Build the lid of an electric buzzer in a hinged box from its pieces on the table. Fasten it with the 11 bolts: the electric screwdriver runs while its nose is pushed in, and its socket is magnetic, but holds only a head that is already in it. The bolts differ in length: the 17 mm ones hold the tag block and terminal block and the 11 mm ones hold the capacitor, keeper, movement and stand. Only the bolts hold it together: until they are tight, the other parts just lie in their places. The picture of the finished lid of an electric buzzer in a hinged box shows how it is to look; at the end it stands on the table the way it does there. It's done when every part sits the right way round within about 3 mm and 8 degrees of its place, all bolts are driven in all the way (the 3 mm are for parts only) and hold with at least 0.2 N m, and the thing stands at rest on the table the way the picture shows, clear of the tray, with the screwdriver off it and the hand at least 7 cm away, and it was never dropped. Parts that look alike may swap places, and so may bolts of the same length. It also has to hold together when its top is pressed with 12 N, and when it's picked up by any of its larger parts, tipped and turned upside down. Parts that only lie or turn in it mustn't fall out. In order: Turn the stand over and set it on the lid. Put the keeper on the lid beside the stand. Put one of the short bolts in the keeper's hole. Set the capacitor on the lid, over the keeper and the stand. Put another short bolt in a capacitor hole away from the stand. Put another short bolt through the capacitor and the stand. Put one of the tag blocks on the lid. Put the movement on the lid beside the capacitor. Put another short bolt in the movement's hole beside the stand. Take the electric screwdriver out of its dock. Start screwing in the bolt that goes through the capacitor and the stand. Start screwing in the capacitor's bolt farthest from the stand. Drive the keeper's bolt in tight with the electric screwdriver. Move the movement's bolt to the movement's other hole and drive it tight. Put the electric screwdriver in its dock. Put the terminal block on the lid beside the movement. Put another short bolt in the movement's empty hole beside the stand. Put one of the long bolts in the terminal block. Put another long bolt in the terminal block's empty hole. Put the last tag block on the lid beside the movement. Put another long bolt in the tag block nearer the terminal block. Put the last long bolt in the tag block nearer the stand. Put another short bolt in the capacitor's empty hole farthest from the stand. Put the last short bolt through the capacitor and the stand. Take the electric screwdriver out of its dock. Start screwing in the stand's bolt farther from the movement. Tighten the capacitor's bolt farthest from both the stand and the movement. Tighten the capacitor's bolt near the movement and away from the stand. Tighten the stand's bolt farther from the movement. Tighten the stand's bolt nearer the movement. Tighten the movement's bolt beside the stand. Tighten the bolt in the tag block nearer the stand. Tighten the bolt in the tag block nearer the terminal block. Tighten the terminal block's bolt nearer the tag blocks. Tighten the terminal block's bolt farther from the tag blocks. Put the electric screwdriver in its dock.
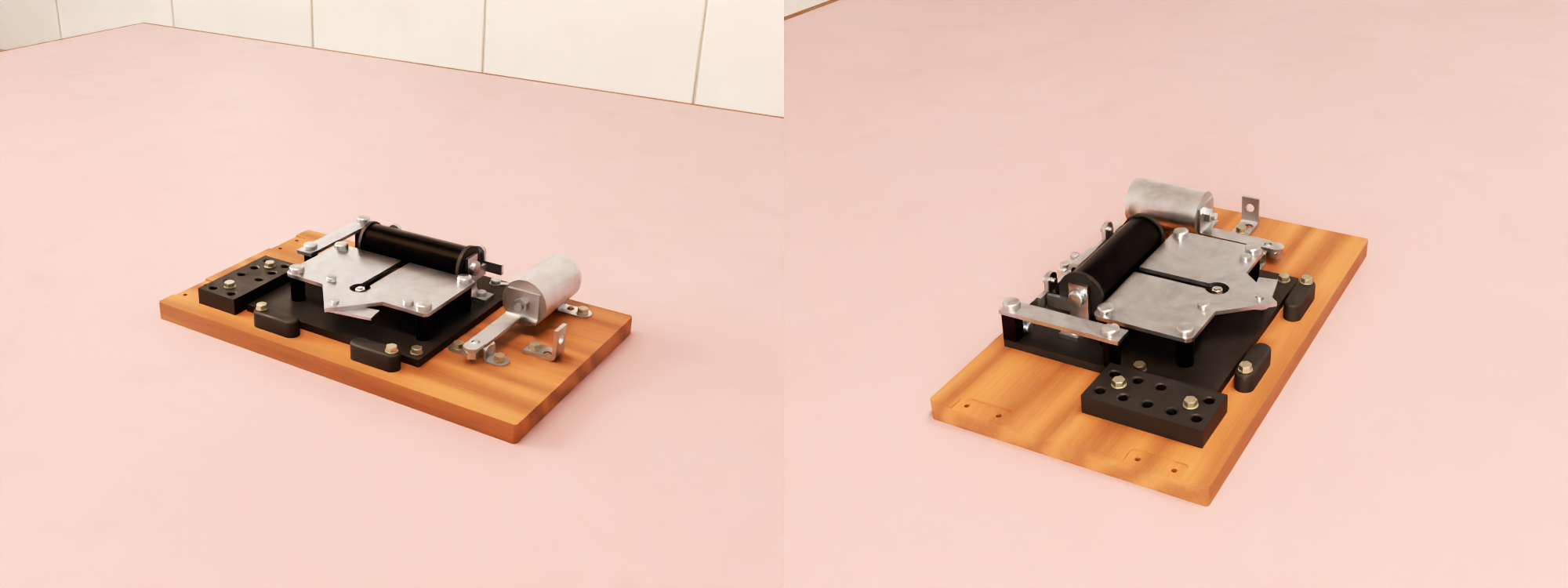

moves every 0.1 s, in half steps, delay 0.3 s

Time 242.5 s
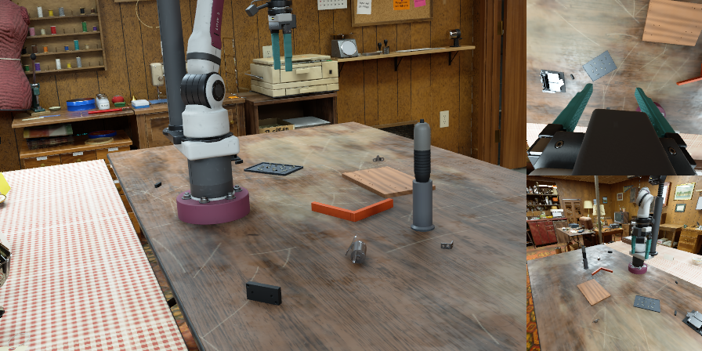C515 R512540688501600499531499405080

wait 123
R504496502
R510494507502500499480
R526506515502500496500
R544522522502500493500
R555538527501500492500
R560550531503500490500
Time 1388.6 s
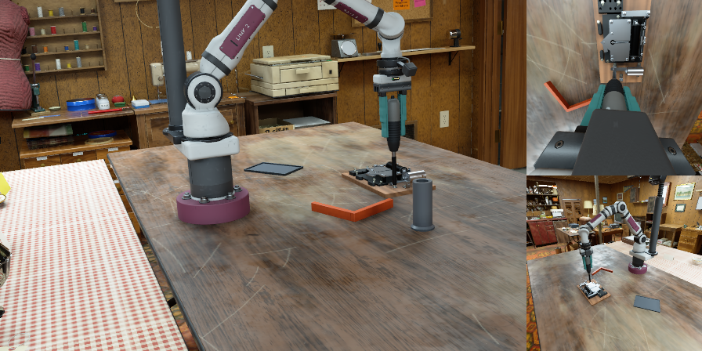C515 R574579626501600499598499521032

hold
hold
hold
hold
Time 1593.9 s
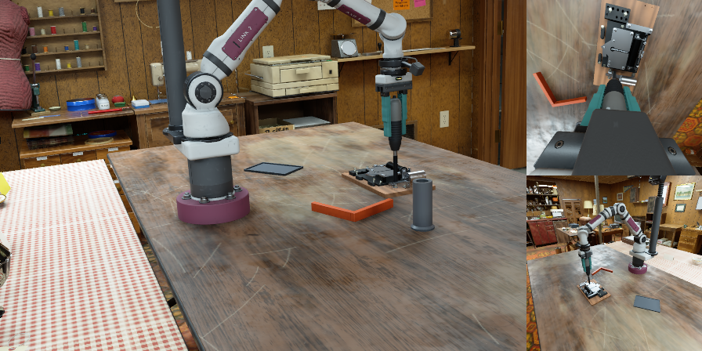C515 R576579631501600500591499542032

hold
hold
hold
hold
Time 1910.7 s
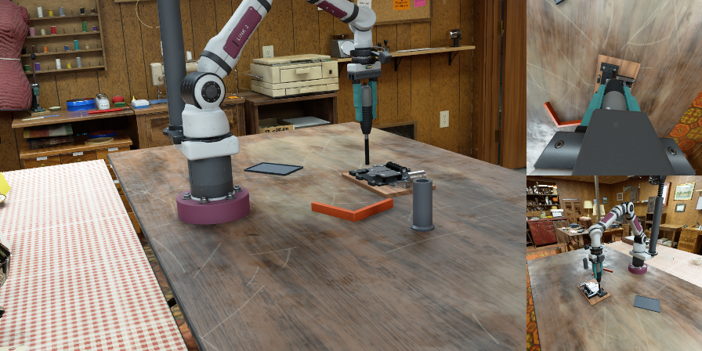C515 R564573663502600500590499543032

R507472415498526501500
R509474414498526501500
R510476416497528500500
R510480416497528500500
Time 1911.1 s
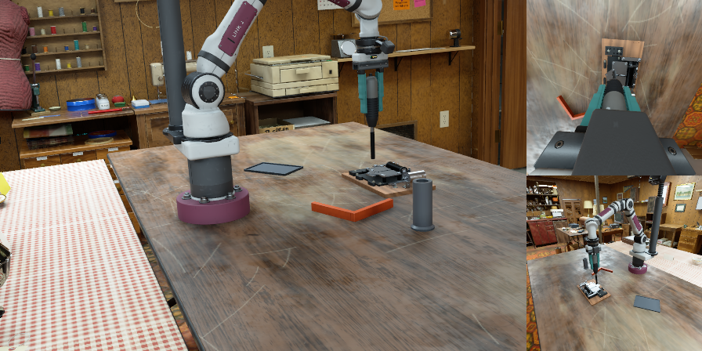C515 R566566647501600500596499527032

R510482416498528501500
R509482414498530501500
R509480414497530500500
R508482417497530500500
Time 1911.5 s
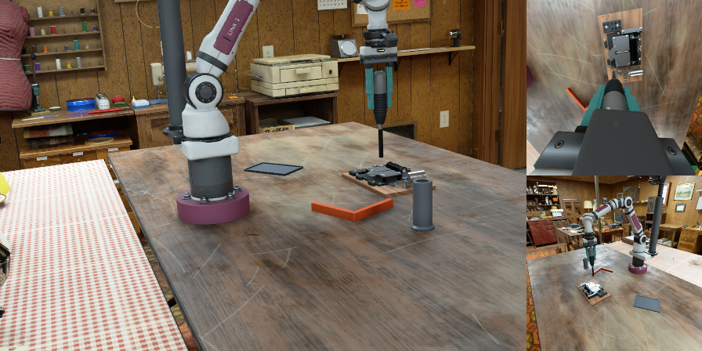C515 R568562629501600500600499507032

R510484418500530500500
R511484420500528500500
R510484418497528500500
R508484417497528500500
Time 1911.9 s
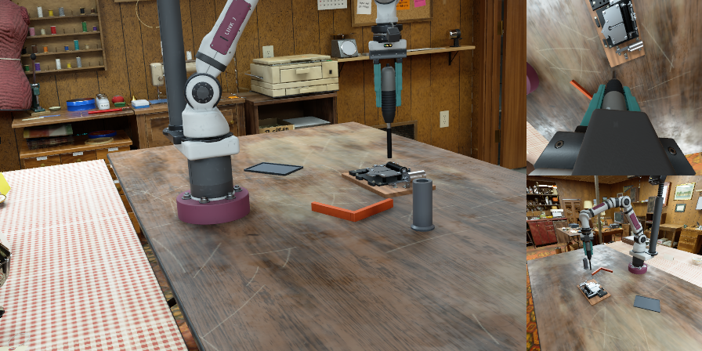C515 R569558611501600499599499485032

R510484413498528501500
R513486413498528501500
R514488415497528500500
R515492412499528498500
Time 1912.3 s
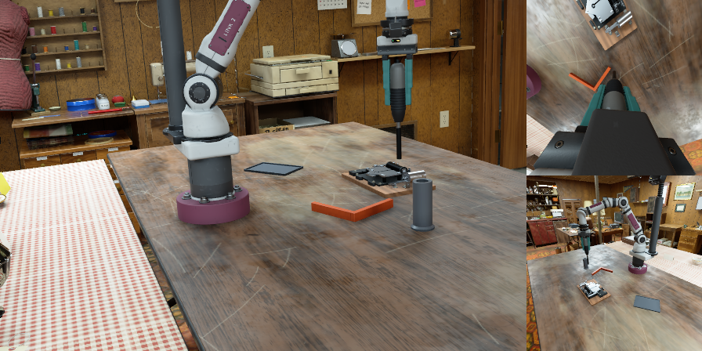C515 R571555594501600499594499465032

R512496412499526498500
R507500415497522500500
R504504428498520501500
R503506443500516500500
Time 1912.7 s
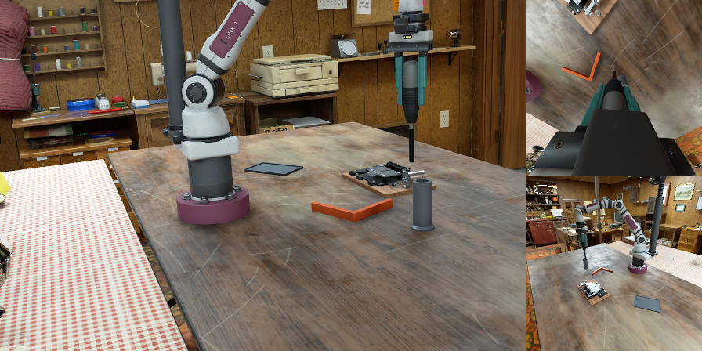C515 R574553578500600499585499448032

R502506459499512498500
R501508474
R502506489498502501500
R502502496
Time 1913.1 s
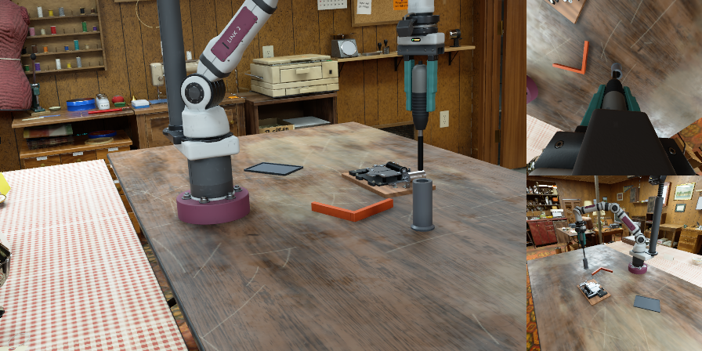C515 R575554561500600499576500435032

hold
R500498500
hold
hold
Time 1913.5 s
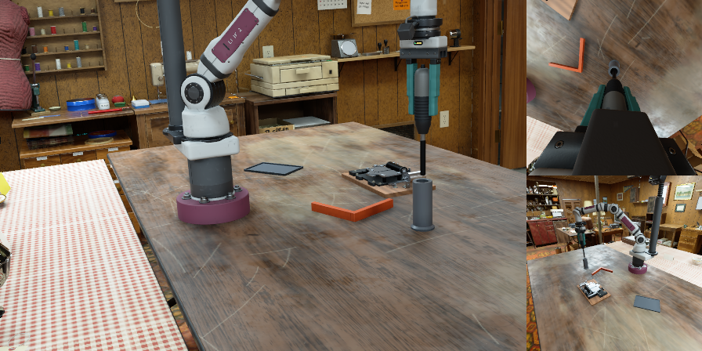C515 R575555558499600498575499434032

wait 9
R500506500
R497514500
R496528498
R498540497
R499548498
R499550498
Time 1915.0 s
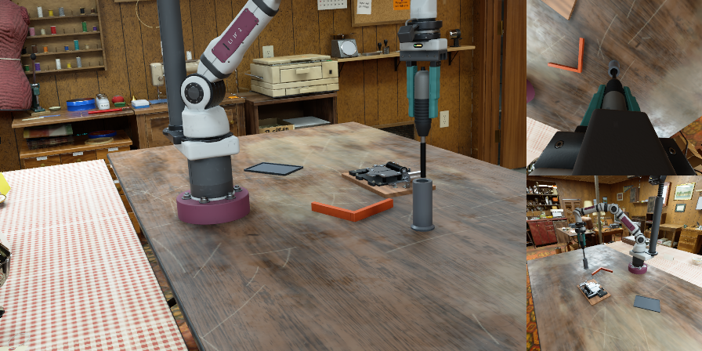C515 R575557558500600498575499434032

R498548501
R503546500
R504540502
R500534503
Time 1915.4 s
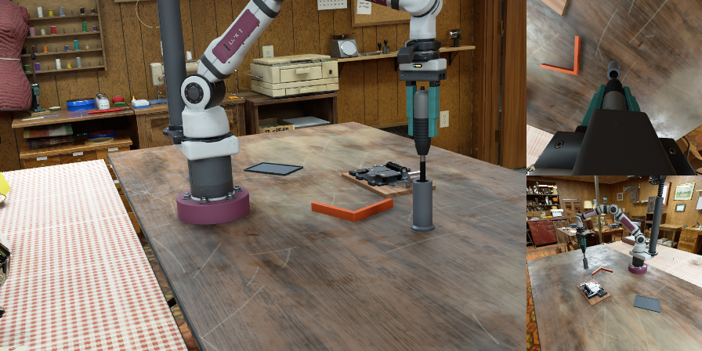C515 R575567558500600498575499434031

R498522501
R500512500
R500506500
hold
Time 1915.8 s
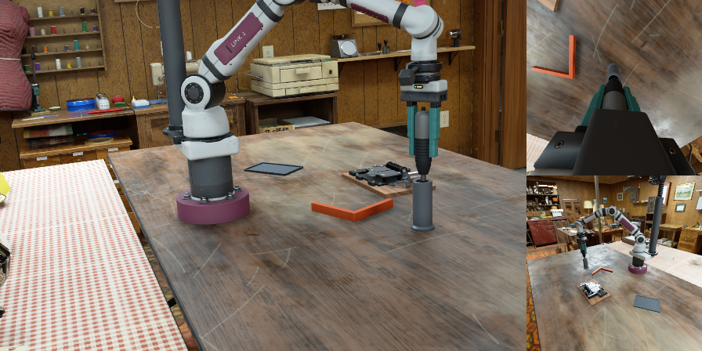C515 R575577558499600498575499434032

hold
hold
hold
hold
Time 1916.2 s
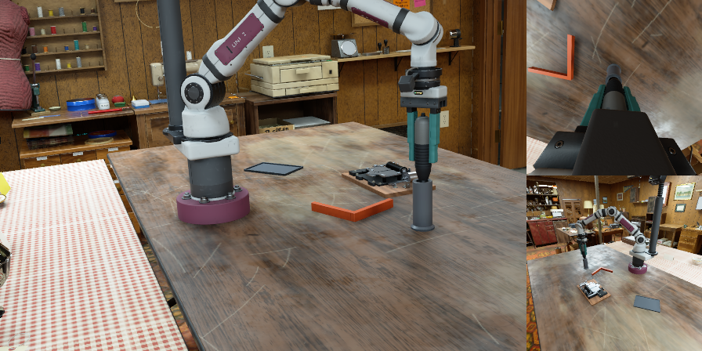C515 R575579558500600498575499434032

R500500500
hold
R501502502
R501506502
R498508501
R497508500
R500506500
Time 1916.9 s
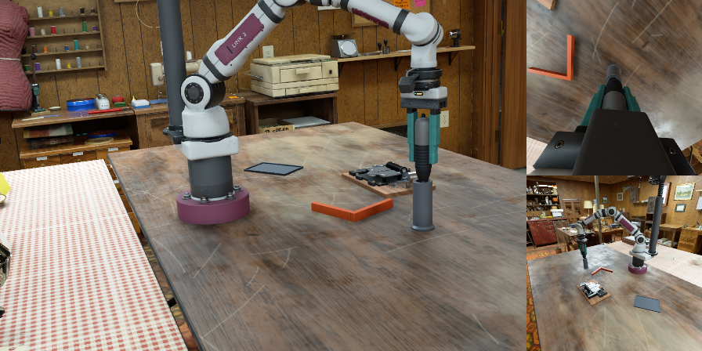C515 R575579558500600498575499434032

R500504500
R500504500
hold
hold
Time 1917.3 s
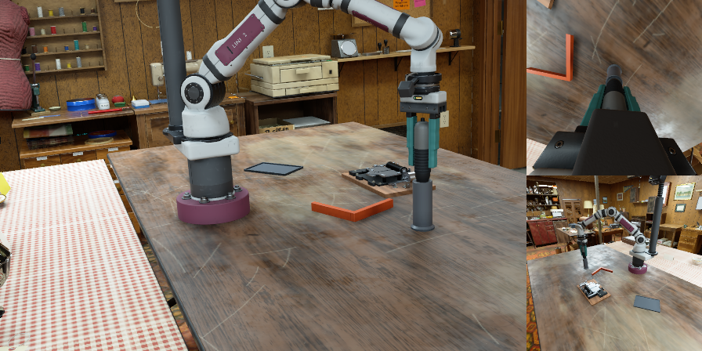C515 R575581558499600498575499434032

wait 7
R500502500500500497518
hold
hold
hold
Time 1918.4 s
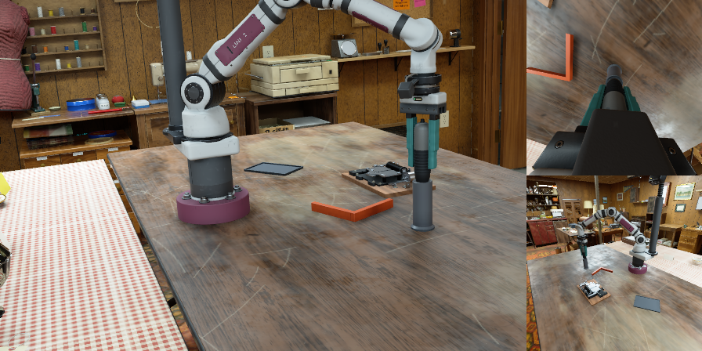C515 R575582558499600498575499434032

hold
hold
hold
hold
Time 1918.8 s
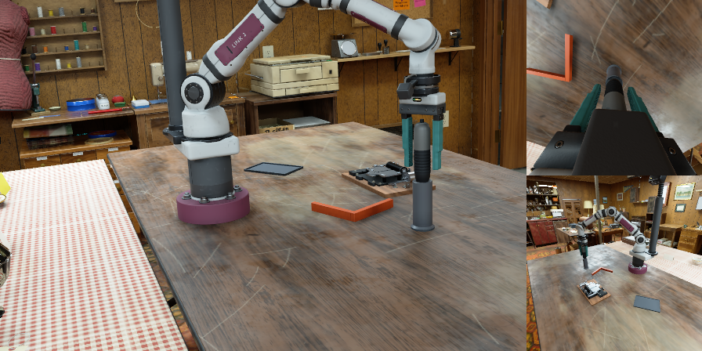C515 R575582558500600498575499434050

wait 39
R501490502
R501476502
R501456502
R501438502
R502426499
R499424496
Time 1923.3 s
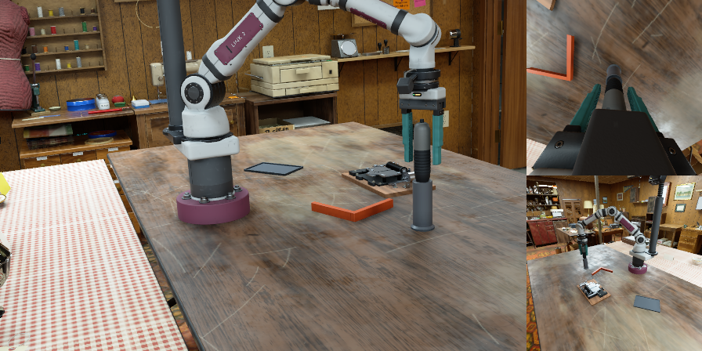C515 R575578559500600498575499434050

R499432496
R500444497
R500462500
R500476500
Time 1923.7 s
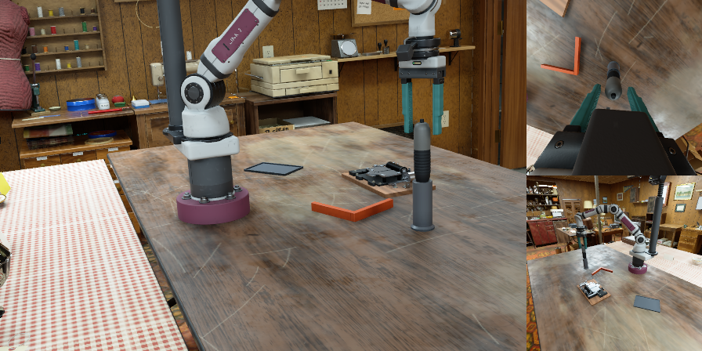C515 R575562558501600498575498434050

R498488501
hold
hold
hold
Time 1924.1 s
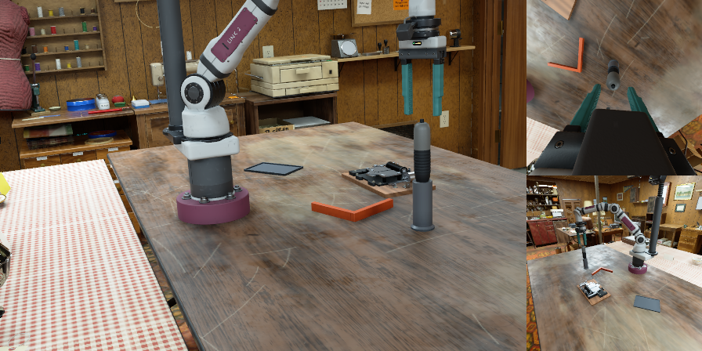C515 R575555558501600498575498434050

hold
hold
hold
hold
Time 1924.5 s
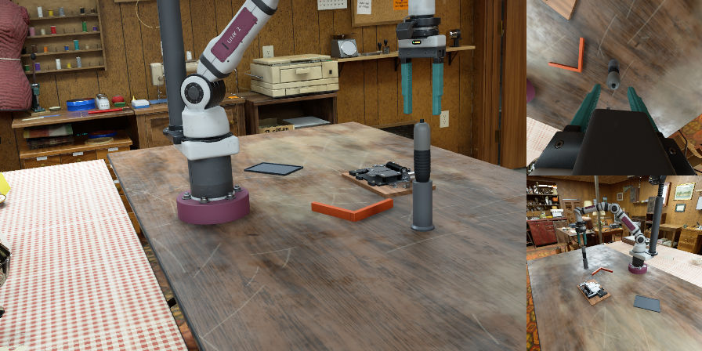C515 R575555558500600498575499434050

hold
hold
hold
hold
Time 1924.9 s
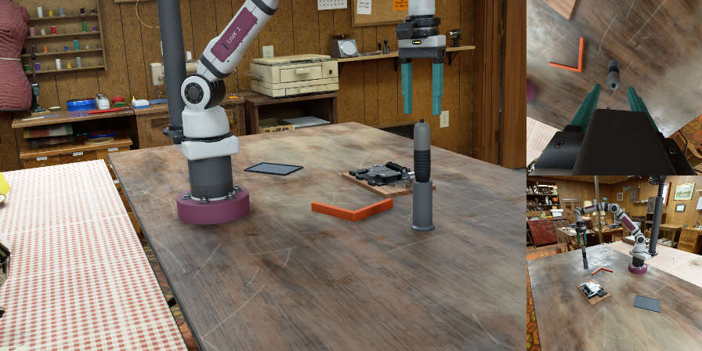C515 R575555558500600498575499434050

done
